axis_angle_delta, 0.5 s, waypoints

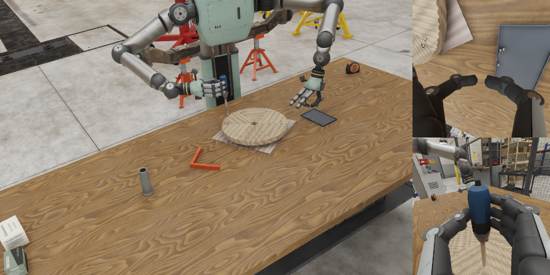R 502 -159 1013, 29 96 1, 96 -29 -1, 25, tips 0 -23 145, 23 20 147, 0 19 146, -23 19 146. L 580 235 840, 15 -30 -94, -21 92 -33, 10, tips 0 14 129, 23 -101 131, 0 -13 131, -23 -101 131. Base. Camera 2112 -591 1801, -83 17 -53, 27 96 -11

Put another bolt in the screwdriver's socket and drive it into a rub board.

right position: -0.2 -0.4 -3.6; rotation: -0.13 -0.44 0.89 2.3; gripper: 1.0; thumb: 0.0 3.2 -1.5; index: 0.0 -1.6 -0.5; middle: 0.0 -1.8 -0.7; ring: 0.0 -2.0 -0.7
left position: 0.7 2.0 -4.9; rotation: 0.22 0.29 0.93 16.9; gripper: 1.0; thumb: 0.0 0.0 0.0; index: 0.0 -0.2 -0.2; middle: 0.0 0.0 0.0; ring: 0.0 -0.2 -0.2
base: 0.0 0.0 0.0
